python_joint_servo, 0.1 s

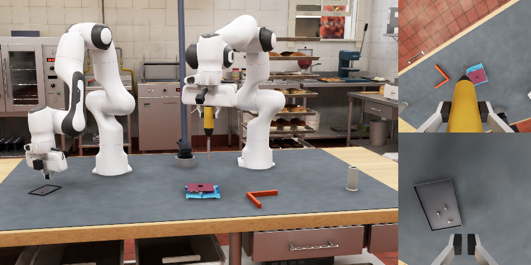R joints -36 7 -3 157 6 21 -185, 351 -599 77, -4 8 -100, 64 76 3, 8. L joints 34 13 -1 98 0 68 3, 589 16 356, 1 -1 -100, -50 -87 0, 37. Camera 2123 -259 612, -97 15 -20, 15 99 0
right.servo_j([-0.636, 0.128, -0.045, 2.735, 0.107, 0.358, -3.228])
right.gripper.move(0.008)
left.servo_j([0.592, 0.232, -0.018, 1.705, 0.006, 1.193, 0.052])
left.gripper.move(0.037)

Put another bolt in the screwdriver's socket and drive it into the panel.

right.servo_j([-0.702, 0.198, -0.070, 2.739, 0.089, 0.218, -3.338])
right.gripper.move(0.009)
left.servo_j([0.592, 0.232, -0.018, 1.702, 0.005, 1.196, 0.052])
left.gripper.move(0.027)
